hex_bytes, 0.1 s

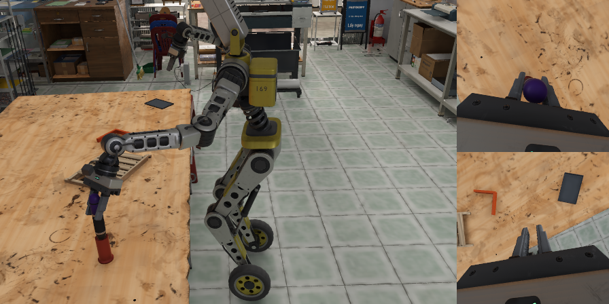R -307 616 2067, -42 91 9, 22 0 98, 16. L -405 726 998, -30 86 -40, -80 0 60, 32. Base. Camera 1664, -1 47 88, 100 2 0

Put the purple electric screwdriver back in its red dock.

800800800800800800DA080080080080080080074E800800800
